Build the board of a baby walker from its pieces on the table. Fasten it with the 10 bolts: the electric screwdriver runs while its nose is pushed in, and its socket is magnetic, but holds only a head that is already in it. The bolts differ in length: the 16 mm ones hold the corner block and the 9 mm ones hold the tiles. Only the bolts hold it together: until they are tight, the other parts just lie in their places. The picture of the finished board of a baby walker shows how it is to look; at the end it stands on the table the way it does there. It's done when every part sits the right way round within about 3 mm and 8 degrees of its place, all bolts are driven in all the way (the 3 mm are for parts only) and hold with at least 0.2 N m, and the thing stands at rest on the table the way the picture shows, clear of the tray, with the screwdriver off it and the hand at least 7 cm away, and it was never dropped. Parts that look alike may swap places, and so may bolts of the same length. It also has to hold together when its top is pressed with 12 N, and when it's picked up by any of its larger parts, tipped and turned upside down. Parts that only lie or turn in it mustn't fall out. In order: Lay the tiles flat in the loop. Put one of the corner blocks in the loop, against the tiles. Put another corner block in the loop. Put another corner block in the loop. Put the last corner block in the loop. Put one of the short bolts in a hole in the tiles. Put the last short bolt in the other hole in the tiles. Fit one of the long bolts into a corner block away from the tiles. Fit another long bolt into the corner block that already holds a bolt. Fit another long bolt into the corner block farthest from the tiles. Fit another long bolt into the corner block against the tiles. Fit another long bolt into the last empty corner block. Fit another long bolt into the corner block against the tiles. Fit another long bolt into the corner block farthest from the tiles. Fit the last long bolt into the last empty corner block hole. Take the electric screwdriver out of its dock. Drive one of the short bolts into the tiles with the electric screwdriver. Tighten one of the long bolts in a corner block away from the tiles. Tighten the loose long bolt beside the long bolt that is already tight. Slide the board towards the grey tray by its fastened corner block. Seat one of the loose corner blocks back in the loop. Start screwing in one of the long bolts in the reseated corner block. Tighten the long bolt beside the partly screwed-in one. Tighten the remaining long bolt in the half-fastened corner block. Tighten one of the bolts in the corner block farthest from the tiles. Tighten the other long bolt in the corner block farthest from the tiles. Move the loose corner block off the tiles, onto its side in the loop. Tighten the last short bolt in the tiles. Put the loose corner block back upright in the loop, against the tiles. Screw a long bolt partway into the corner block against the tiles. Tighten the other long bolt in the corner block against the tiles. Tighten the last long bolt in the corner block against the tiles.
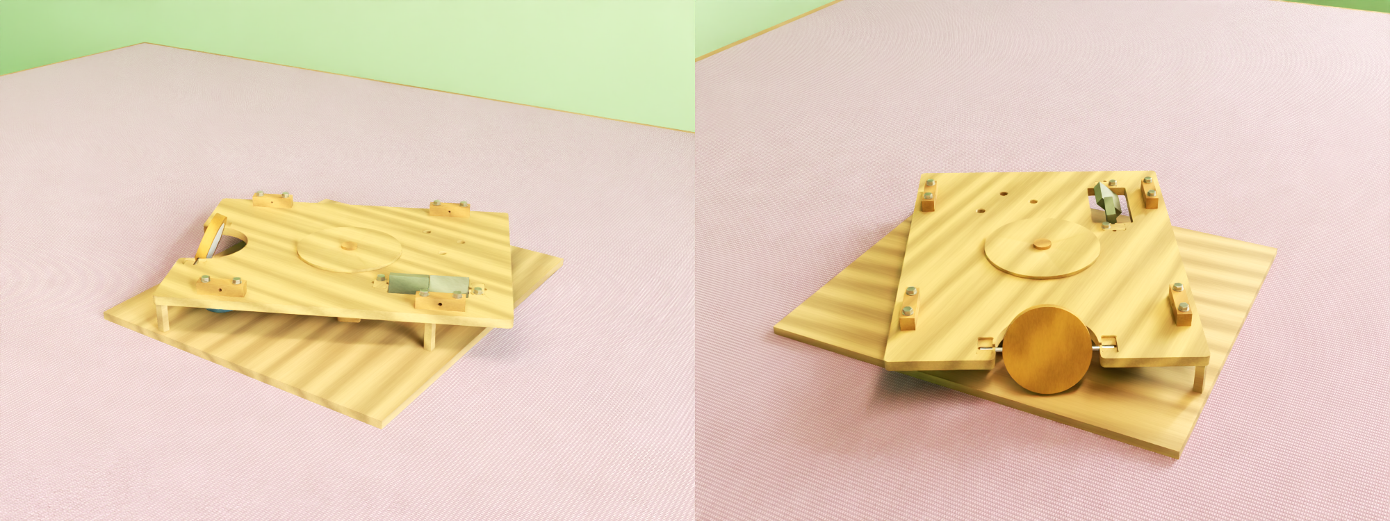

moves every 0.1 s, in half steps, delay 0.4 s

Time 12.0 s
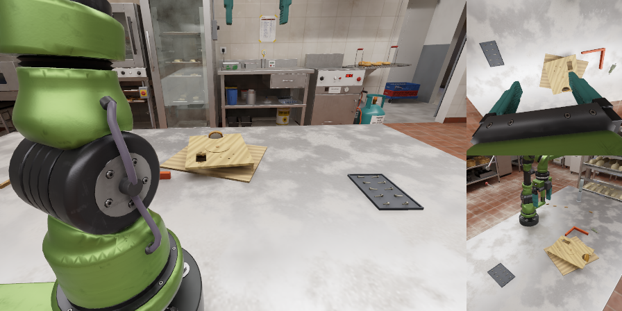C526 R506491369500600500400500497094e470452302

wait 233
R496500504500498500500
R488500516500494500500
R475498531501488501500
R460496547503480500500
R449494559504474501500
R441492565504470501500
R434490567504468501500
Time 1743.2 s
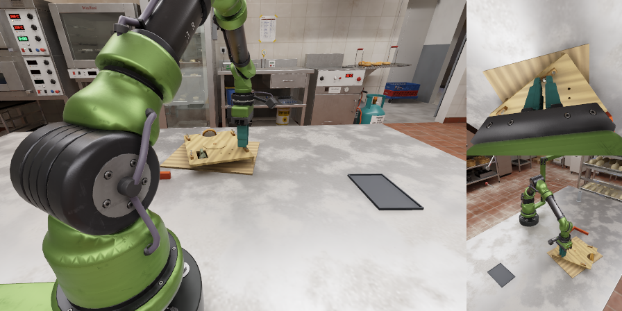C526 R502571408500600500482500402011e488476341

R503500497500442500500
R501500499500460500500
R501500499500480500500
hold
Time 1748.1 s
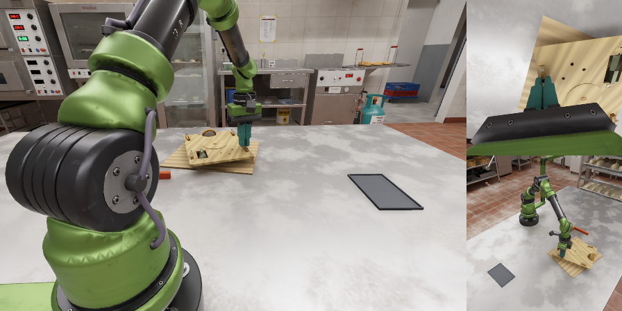C526 R503571409500600500403500474006e481476344

R506500500500576500500
R506500500501578499500
R506500500501578499500
R506500497501578499500
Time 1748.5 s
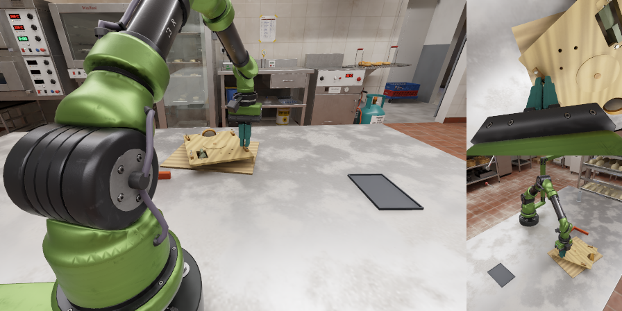C526 R504571409500600500405500531006e478476345

R504500496501578499500
R504500496501578499500
R503500494500576500500
R503500494500568500500
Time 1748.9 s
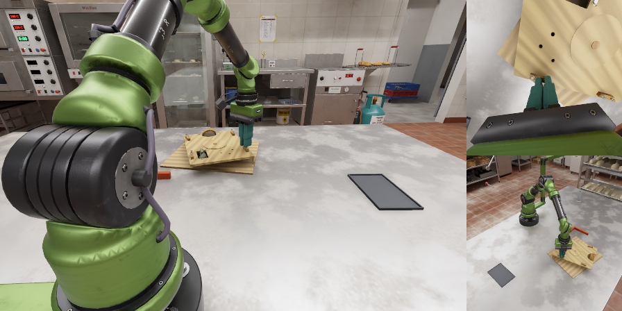C526 R504571408500600500437500578006e474477347

R503500494500554500500
R501500496499534499505
R503500497499516499500
hold
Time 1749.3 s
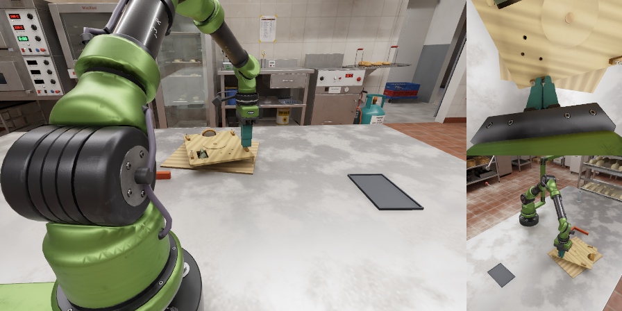C526 R505571408500600500489500599006e470477348

hold
hold
R501500499
hold
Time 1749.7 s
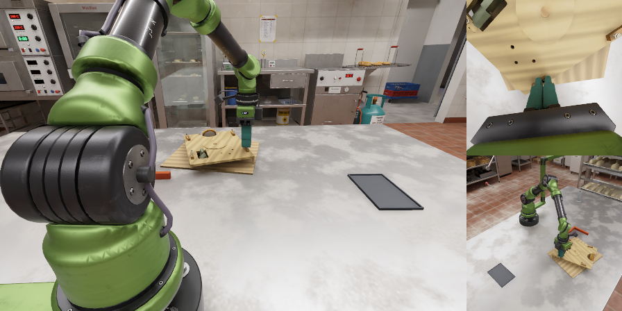C526 R505571407500600500517500599006e468478348

hold
R500498500500490500500
R499498501500476500500
R500500503500456500500
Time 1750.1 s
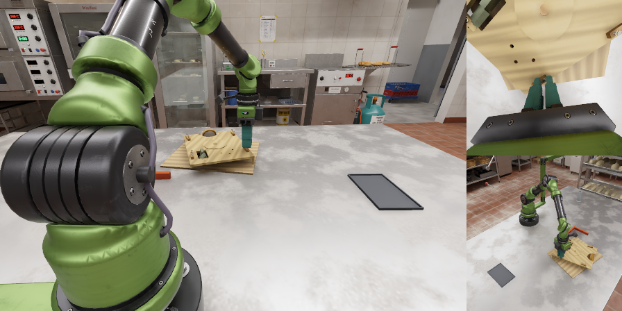C526 R505571407500600500517500599011e468478348

R502502504500438500500
R502500504500426500500
R499500504500422500500
R497500506500422500500
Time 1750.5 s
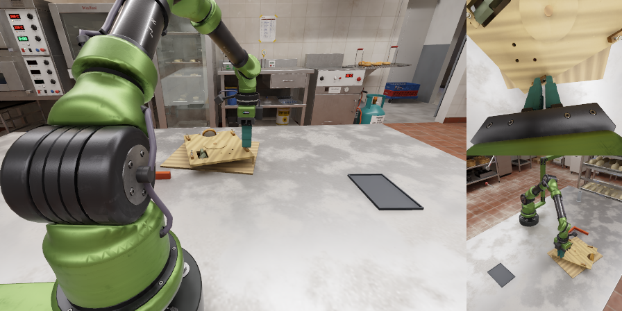C526 R505571407500600500512500599011e469477348

R497498503500422500500
R497498503500422500500
R497500503499424499500
R497500503499424499500
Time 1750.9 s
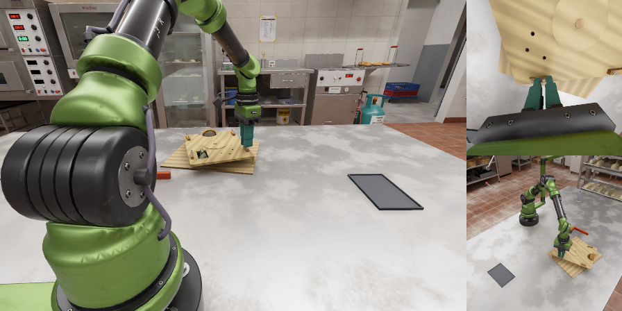C526 R505571408500600500459500591011e473477347

R497500500500422500500
R497500500500422500500
R497500500500424500500
R496500502500424500500
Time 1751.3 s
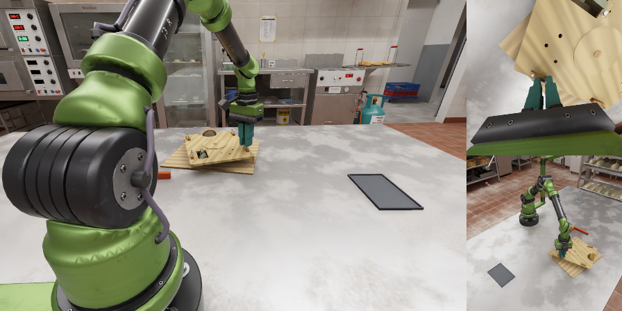C526 R504570409500600500416500555011e476476346

R496502499500422500500
R497502497500422500500
R497500497500422500500
R496500499500422500500
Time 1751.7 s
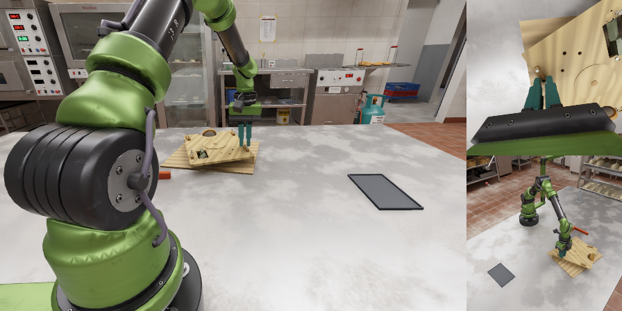C526 R504571409500600500400500501011e480476345

R496502499500422500500
R497502497499422499500
R498500496499424499500
R498500496500424500500
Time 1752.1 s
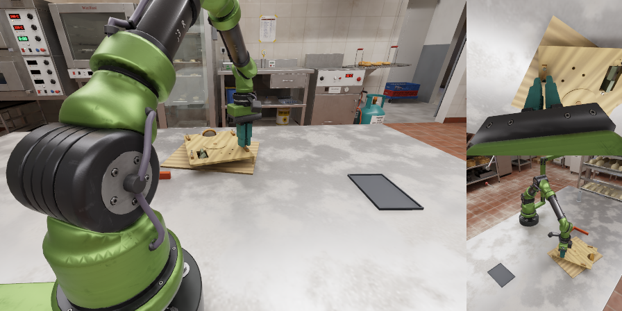C526 R503571409500600500416500446011e483476343

R501498496500422500500
R501498496500422500500
R500498494500422500500
R500500494500422500500
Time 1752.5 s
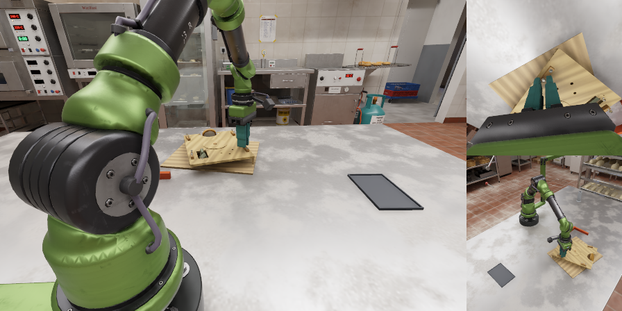C526 R502571408501600500459500409011e487476342

R501500496500424500500
R501502499500432500500
R501500499500446500500
R500498497500466500500
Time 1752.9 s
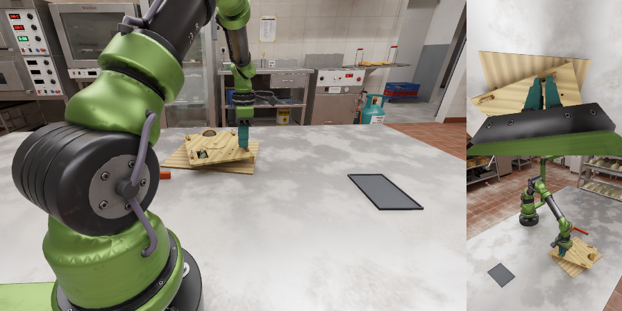C526 R502571407500600500515500401011e490476340

hold
R500500500500496500500
hold
hold
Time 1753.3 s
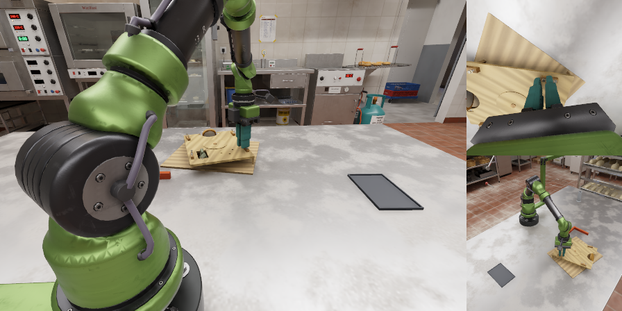C526 R502571407500600501560500420011e493476338

hold
hold
hold
hold
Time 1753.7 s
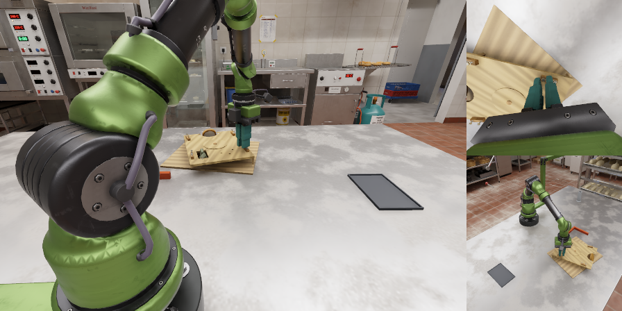C526 R502571406500600501565500424011e494476338

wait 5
R500500500500500500497
hold
hold
hold
R500500500500500500497
hold
R500500500500504500500
R500500500500516500500
R499500501500532500500
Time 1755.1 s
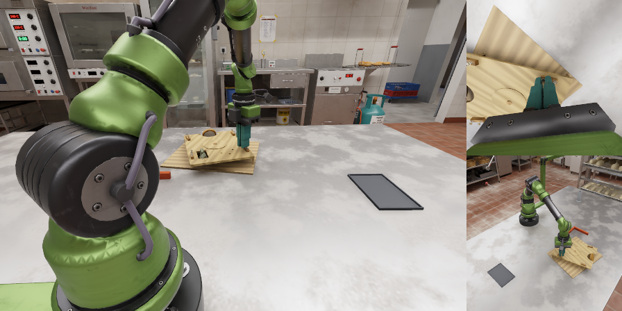C526 R502571406500600501565500424007e494476338

R499500501500554500508
R499500504500570500500
R499500504500576500500
R502500504500576500500
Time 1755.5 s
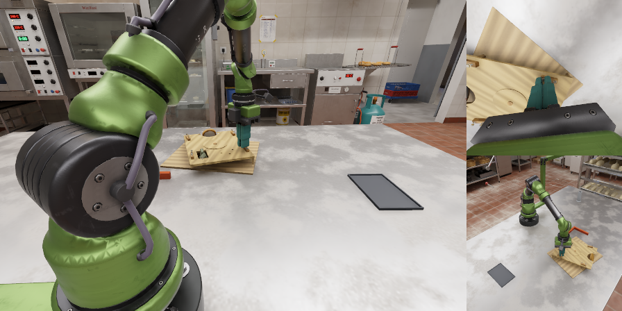C526 R502570406500600501561500421005e493476338

R502500504500578500500
R502502504500578500500
R502502504500578500500
R503502503500578500500
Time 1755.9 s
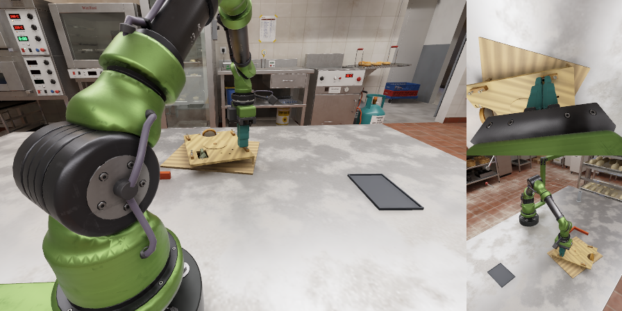C526 R502570407500600501519500402005e490475340

R503502503500578500500
R503502503499576499500
R504502501499576499500
R504502501500578500500
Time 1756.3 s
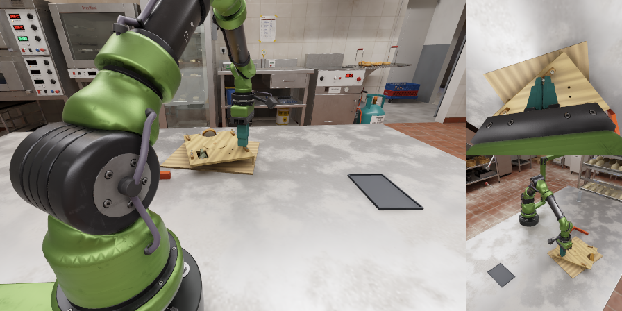C526 R502571408500600500463500407005e487475341

R504502501500578500500
R504502498500578500500
R504502498500578500500
R506502497500578500500
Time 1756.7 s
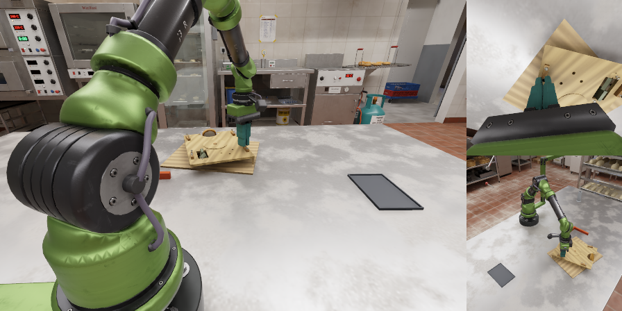C526 R503571409500600500419500442005e483476343

R506502497497578500500
R503502497497576500500
R503502497500576500500
R503502497500578500500
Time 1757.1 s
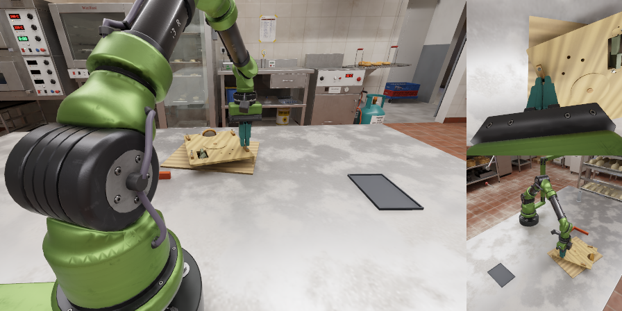C526 R504571409500600501400500496005e480476344

R501502496500578500500
R501502496500578500500
R501502496500578500500
R500500497499578501500
